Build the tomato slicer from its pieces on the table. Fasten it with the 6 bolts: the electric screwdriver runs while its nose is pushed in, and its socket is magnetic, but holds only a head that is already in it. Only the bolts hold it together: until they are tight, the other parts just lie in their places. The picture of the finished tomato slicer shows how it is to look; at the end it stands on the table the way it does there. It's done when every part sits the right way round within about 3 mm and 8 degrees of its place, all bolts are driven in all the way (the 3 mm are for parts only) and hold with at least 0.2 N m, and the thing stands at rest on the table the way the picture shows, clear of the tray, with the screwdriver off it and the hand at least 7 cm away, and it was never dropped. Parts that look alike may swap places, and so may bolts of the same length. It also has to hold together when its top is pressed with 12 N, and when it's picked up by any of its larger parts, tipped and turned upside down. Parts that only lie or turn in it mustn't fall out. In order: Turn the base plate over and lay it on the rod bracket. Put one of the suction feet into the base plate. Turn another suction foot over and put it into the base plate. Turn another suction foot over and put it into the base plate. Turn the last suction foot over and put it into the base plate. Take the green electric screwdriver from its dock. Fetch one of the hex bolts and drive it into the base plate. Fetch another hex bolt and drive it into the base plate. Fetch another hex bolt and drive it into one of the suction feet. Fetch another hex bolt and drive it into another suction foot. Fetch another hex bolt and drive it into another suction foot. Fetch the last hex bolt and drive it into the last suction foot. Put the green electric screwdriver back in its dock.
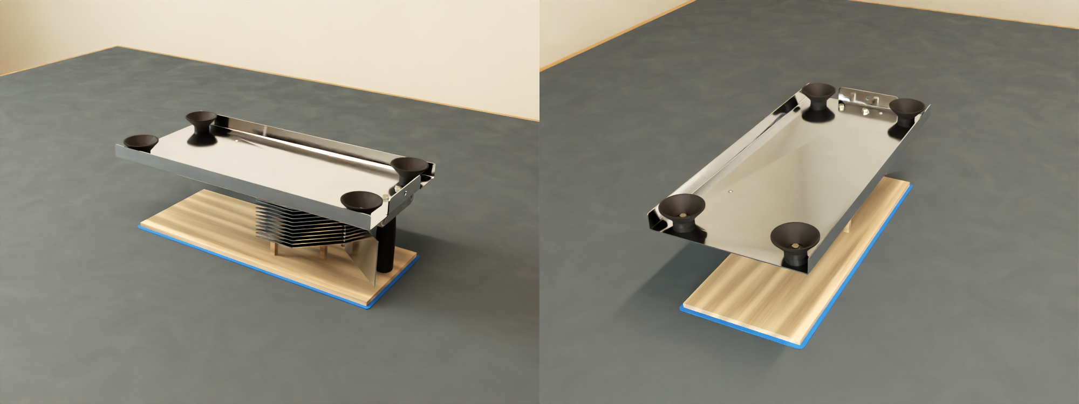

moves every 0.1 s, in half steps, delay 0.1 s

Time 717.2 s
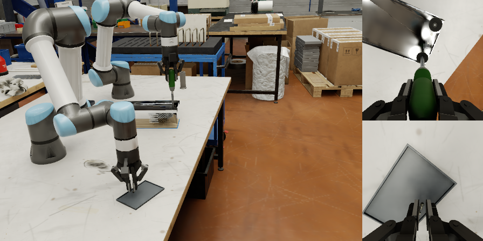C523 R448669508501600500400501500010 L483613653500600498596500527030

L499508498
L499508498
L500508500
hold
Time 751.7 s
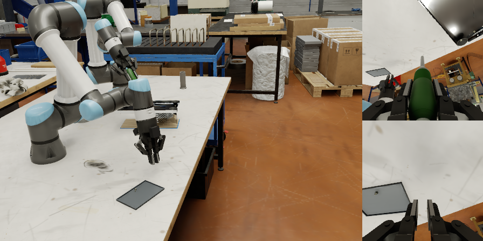C523 R463660532516595473580504560014 L436605646542582462577490563030

R438516414480518481500 L466470573527520521500
R444520419480518483503 L466474573527520521500
R457526434483516486500 L468478573527520519500
R478532461489510493495 L466486573527520519500
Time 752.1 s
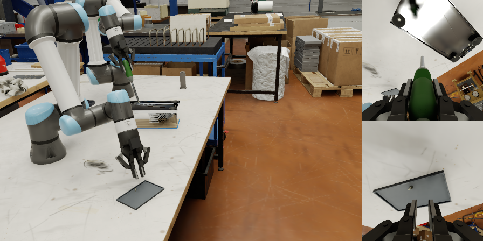C523 R452664516523588459587500549017 L428599662525593474587491549030

R490530482493504498500 L466494575527520521500
R496518493496502499500 L466504573527520521500
L467512569527518519500
L471520561524516518500
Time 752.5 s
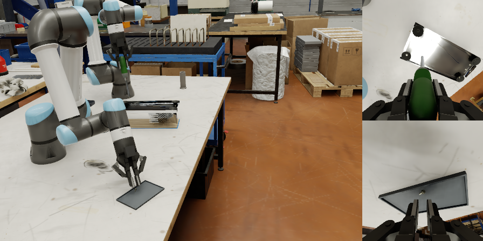C523 R450668513524586456588500548013 L421600678508599489594496534030

L475526549519514513500
L486534529511508509500
L495530512506504505500
L499516504
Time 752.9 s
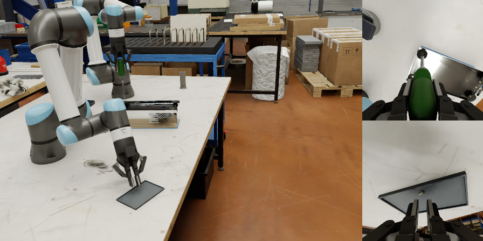C523 R450668513524586456588500548013 L418607685501600498596500528030

hold
hold
hold
hold
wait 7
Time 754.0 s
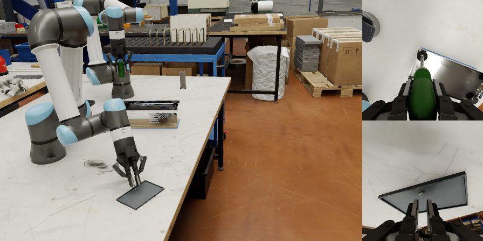C523 R450668513524586456588500548013 L418607685501600498596500527030

hold
hold
hold
hold
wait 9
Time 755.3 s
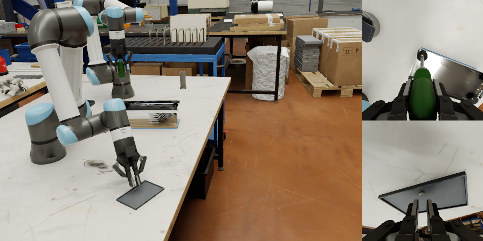C523 R450668513524586456588500548013 L418607685501600498596500527030

hold
hold
hold
hold
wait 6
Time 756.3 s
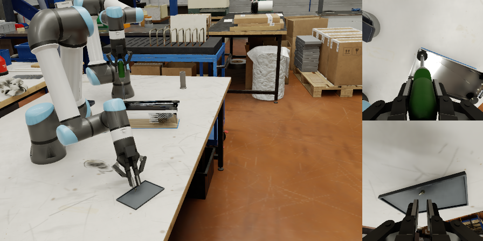C523 R450668513524586456588500548013 L418607685501600498596500527030

hold
hold
hold
hold
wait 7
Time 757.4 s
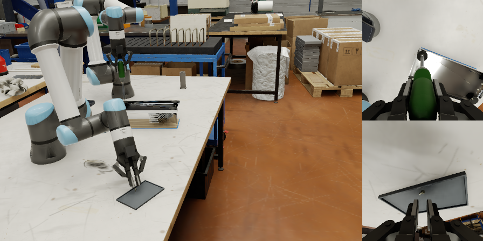C523 R450668513524586456588500548013 L418607685501600498596500527030

hold
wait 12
L500500500
L499504498
L499508498
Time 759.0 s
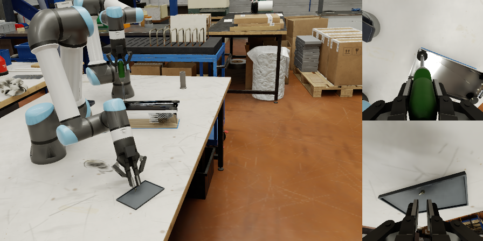C523 R450668513524586456588500548013 L418608685501600498596500527030

L499512498
L500512500
L500510500
L500506500
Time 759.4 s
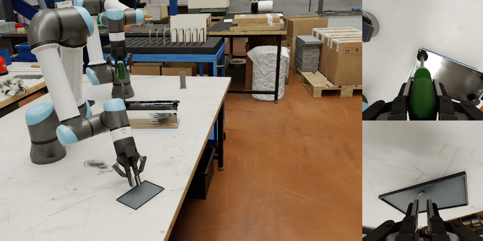C523 R450668513524586456588500548013 L418610685501600498596500527030

L500504500
L502502499
L501502498
hold
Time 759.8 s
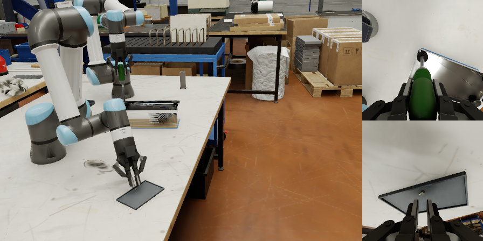C523 R450668513524586456588500548013 L418611684501600498596500527030

L500500500
hold
L500500500500500500500
hold
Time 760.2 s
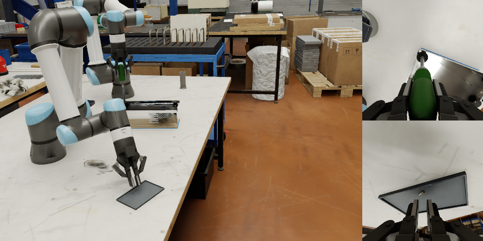C523 R450668513524586456588500548013 L418612684501600499596500527030

hold
hold
L501500502
L501504502
L498504501
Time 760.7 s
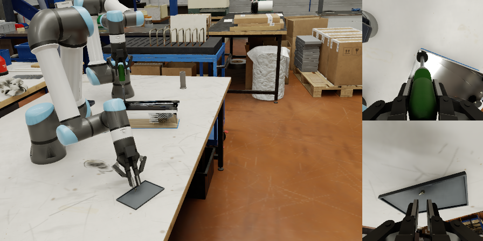C523 R450668513524586456588500548013 L418612685501600499596500527030

L498504501
hold
hold
L500502500
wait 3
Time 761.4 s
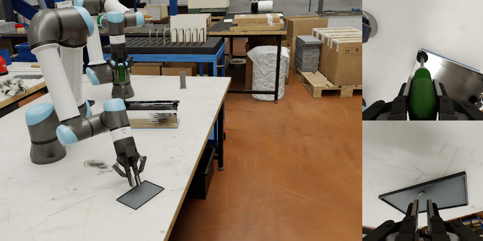C523 R450668513524586456588500548013 L417613685501600499596500527030

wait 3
L502502501
hold
L502502501
L502500501
hold
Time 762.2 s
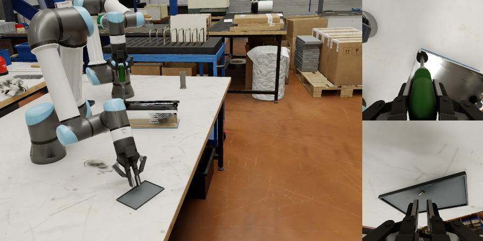C523 R450668513524586456588500548013 L418613685500600498596500527030

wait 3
L500502500
L498506499
hold
L498506501
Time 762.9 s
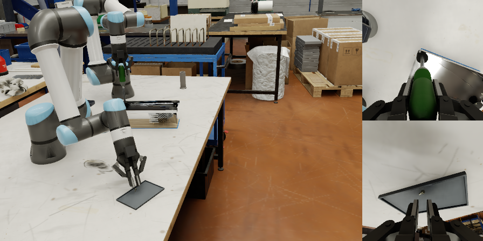C523 R450668513524586456588500548013 L418613685501600499596500527030

L500508500
hold
hold
L500508500
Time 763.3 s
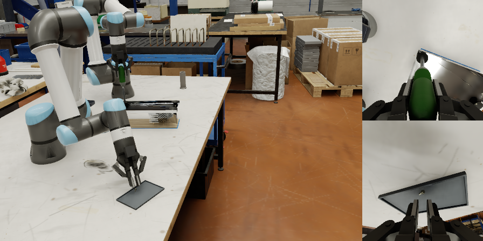C523 R450668513524586456588500548013 L418614685501600499596500527030

hold
hold
hold
hold
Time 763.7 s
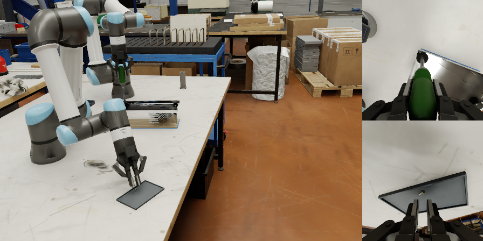C523 R450668513524586456588500548013 L418614685501600499596500527030

hold
hold
L500508500
hold
